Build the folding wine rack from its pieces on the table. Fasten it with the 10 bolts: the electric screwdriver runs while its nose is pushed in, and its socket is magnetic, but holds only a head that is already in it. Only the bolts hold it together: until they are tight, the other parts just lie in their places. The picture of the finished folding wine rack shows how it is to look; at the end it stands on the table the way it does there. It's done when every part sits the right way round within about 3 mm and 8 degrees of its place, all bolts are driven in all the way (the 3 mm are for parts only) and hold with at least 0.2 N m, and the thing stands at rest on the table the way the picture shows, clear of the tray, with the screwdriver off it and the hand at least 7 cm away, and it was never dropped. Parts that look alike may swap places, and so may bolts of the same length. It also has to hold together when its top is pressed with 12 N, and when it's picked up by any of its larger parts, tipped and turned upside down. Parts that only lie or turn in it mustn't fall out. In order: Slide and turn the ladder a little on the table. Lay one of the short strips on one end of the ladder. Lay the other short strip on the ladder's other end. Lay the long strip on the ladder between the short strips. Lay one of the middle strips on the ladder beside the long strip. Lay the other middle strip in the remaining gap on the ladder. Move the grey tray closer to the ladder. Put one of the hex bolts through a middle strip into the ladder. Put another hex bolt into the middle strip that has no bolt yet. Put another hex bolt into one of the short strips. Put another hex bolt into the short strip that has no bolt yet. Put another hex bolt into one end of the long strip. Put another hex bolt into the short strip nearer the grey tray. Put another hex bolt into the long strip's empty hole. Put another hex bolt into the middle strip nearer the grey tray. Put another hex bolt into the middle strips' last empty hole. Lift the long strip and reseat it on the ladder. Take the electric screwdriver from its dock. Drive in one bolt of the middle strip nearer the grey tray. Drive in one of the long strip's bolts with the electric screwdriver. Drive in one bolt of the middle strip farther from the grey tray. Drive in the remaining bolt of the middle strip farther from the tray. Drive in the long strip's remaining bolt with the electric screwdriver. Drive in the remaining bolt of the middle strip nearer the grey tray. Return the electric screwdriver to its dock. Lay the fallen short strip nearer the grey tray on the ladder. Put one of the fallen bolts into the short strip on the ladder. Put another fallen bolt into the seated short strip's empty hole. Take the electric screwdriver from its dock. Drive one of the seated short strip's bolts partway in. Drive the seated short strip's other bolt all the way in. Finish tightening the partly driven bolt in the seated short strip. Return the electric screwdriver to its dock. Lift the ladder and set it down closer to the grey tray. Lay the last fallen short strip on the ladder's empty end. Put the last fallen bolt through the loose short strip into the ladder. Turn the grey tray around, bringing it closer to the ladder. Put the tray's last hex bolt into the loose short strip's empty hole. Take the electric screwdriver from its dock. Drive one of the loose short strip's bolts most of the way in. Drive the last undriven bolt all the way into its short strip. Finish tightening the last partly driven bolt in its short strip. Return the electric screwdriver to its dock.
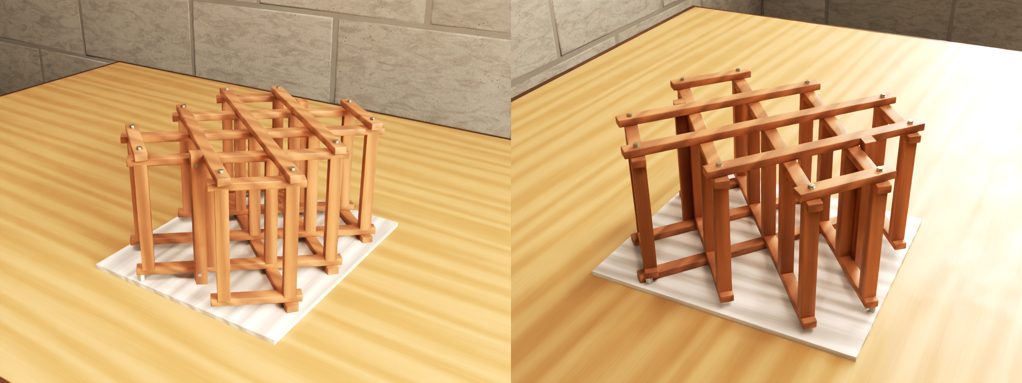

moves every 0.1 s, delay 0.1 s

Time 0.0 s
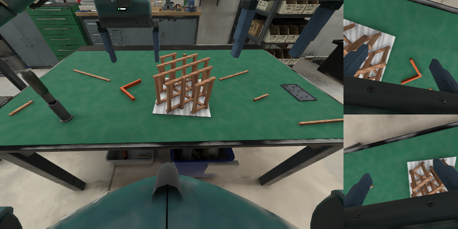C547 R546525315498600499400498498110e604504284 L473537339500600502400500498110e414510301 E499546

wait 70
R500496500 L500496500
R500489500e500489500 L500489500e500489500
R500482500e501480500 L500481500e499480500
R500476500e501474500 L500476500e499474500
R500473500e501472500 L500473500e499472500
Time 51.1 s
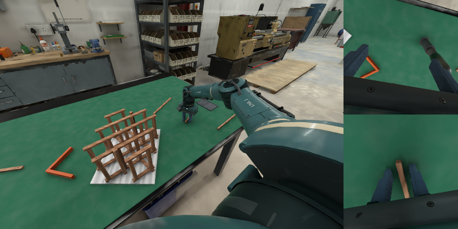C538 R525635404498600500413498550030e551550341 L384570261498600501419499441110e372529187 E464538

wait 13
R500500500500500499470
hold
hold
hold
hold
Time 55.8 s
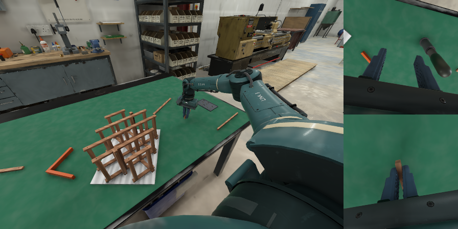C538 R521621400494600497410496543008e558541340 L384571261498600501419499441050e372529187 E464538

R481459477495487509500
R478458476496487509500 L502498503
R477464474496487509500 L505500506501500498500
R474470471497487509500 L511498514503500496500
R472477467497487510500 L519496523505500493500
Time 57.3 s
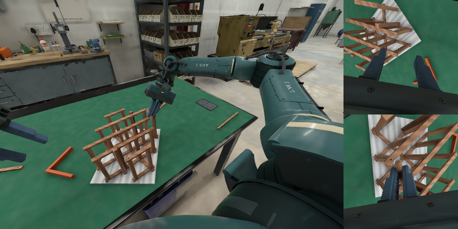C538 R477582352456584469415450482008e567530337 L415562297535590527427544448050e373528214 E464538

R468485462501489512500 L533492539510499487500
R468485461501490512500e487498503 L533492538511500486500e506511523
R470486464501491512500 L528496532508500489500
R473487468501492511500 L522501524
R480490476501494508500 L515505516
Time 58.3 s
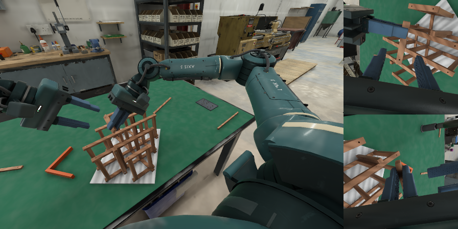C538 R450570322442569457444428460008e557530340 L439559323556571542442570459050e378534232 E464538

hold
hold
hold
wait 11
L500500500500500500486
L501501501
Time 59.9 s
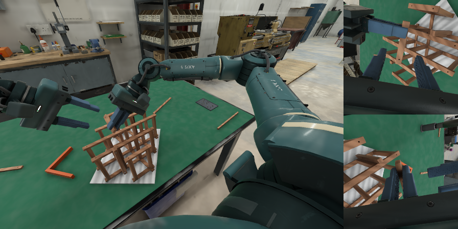C538 R450570322441569458444427460008e557530340 L439559323556571542442570459050e378534232 E464538

L502503502500499500500
L506508503499498500500
L509513505498498499500
L512516508498498499500
L512516509
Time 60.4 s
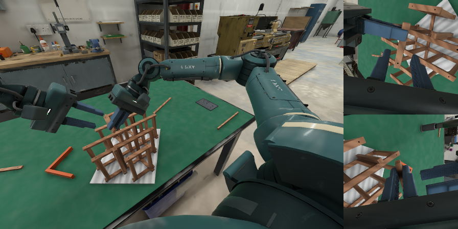C538 R450570322441569458444427460008e557530340 L441563325556571542444570456036e379534234 E464538

L511515507499499500500
L508511506
L505507504
L503504503
L502502501
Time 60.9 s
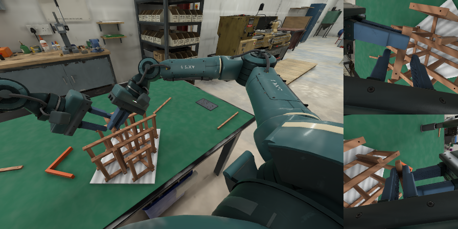C538 R450570322441569458444427460008e557530340 L446569328555572542444570455036e381537238 E464538

hold
hold
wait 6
L500500500500500500464
hold
hold
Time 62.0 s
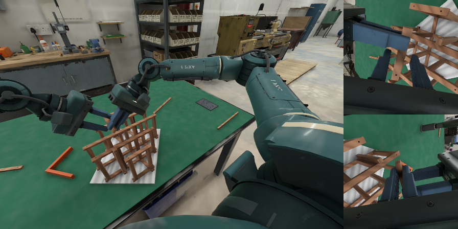C538 R450570322441569458444427460008e557530340 L446569328555572542444570455030e382537239 E464538

hold
hold
hold
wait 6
R500500500500500500522
hold
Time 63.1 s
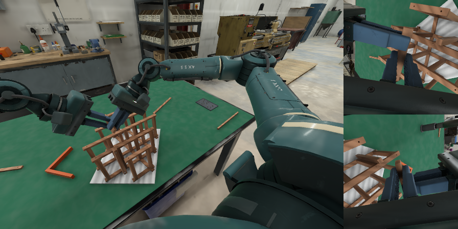C538 R450570322441569457444427460008e557530340 L446569328555572542445570455013e382537239 E464538

hold
hold
hold
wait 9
E503500
E521501
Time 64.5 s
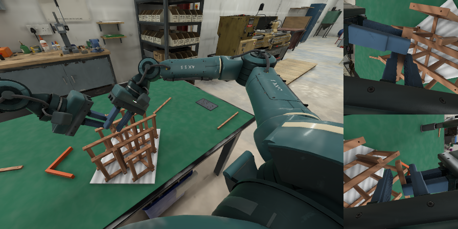C538 R450570322441569457444427460030e557530340 L446569328555572542444570455013e382537239 E464538

E551502
E585504
E608505
E612505
E595504
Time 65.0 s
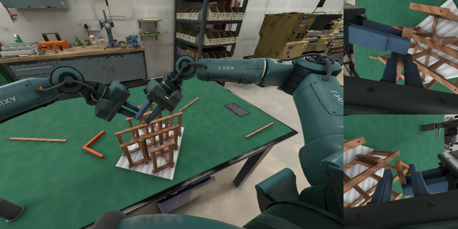C539 R480570332431569476435427477030e587529318 L477569339565572525434570472013e390537271 E480539

E563503
hold
hold
hold
hold
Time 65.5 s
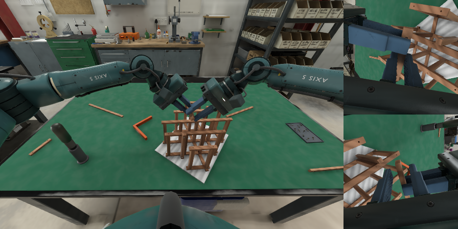C540 R515570332427569500431427500030e612529284 L515568339570572502428570496013e410536305 E500540

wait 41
R502498500 L498501501500500501500
R504497500 L496503501499499504500
R508492500 L491507502498498510500
R513487501 L486511502498497516500
R519484500 L480514503497496521500e511477502
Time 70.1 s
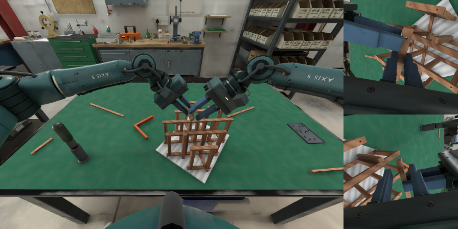C540 R518568332427569501431427501030e613529282 L514570339565576501424565494013e412534305 E500540

R524486497500500499500 L476517504497495524500
R533493494500500491500 L473517504497494526500
R542501491500500481500 L472518504498493527500
R548507489499500475500e505484486 L474517504499493527500
R552510488499500473500 L477518503499494527500
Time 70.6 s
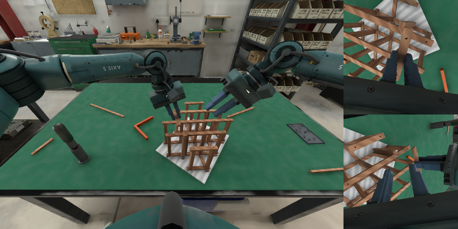C540 R533564330437578501422437501030e618527274 L502579342526596502405526483013e420525307 E500540

R555510488500499472500 L482517502500496520500e522492503
R556510488500499473500 L490516502500498508500
R553509488499500474500 L495514501
R547508490499500476500 L498511500
R535506493500500482500
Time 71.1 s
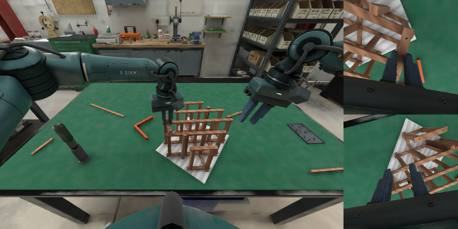C540 R561568323479598499402479501030e621522267 L494588343499600502403500477013e428523308 E500540

R523504495500500489500
R511502497500500494500 L500500500
hold
hold
hold
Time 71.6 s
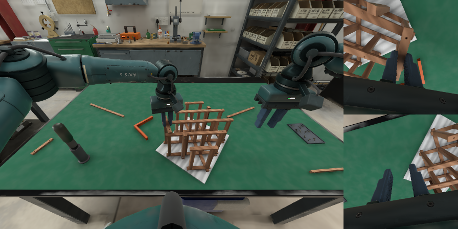C540 R572570320498600499400498501030e622522265 L494589343500600502403500477013e427523308 E500540

hold
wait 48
L500501500500500501500
L500503500
L499506500
L499508500
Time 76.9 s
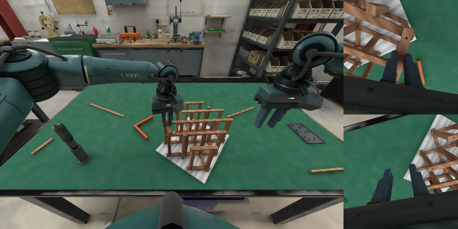C540 R572570320498600499400498501030e622522265 L494590343499600502403499477013e428523308 E500540

L500508500
L500506500
L500504500
hold
L500501500
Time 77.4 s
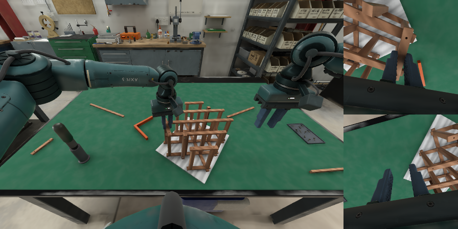C540 R572570320498600499400498500030e622522265 L494593343499600502403499477013e428525309 E500540

hold
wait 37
L500500500500500500521
hold
hold
hold
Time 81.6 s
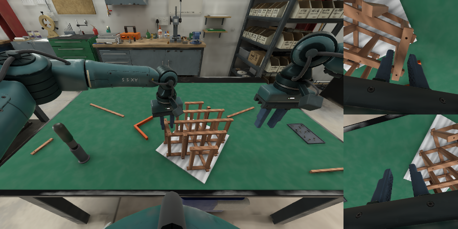C540 R572570320498600499400498501030e622522265 L494593343499600502403499477031e428525309 E500540

hold
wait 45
L500498500
L500493500
L500487501
L499482500
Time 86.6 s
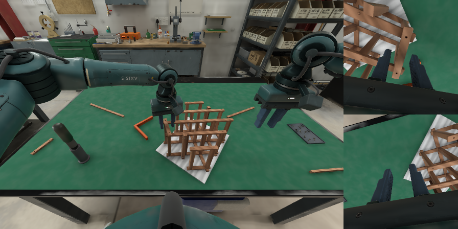C540 R572570320498600499400498501030e622522265 L494591343499600502403499477034e428524308 E500540

L499479500
L500481499
L500486500
L500493500
L500497500
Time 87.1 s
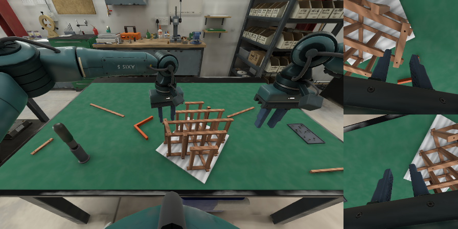C540 R572570320498600499400498501030e622522265 L494582343499600502403499477034e427520307 E500540

hold
hold
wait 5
B502502504
B508509514
B517517528
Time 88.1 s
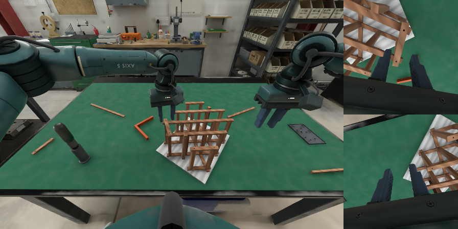C540 R572570320498600499400498501030e622522265 L494582343499600502403499477034e427520308 E500540

L498501502499500500500 B524525540
B528531548
B530533552
B529532550
B527529546
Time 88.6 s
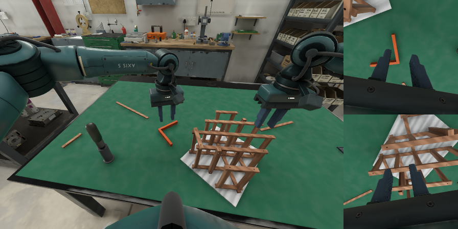C540 R572570320498600499400498500030e622522265 L494582343498600501403499477034e428520307 E500540

B521523536
B514515524
B505506510
hold
hold
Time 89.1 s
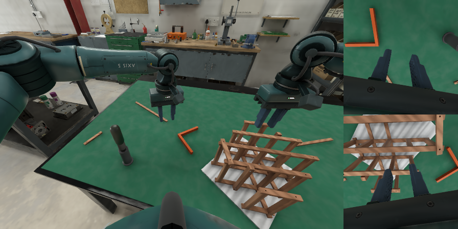C540 R572570320499600499400499501030e622521265 L494582343499600501403499477034e428520307 E500540

hold
hold
hold
hold
hold
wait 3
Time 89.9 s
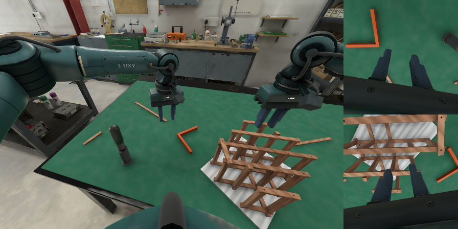C540 R572570320498600499400498500030e622522265 L494582343498600502403499477034e428520307 E500540

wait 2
E514500
E542499
E575499
E597498
E600498
E581499
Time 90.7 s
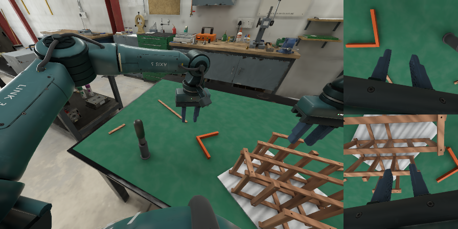C540 R592570299498600500403498525030e628522234 L522582340499600502400499501034e449520322 E514539

hold
hold
hold
hold
hold
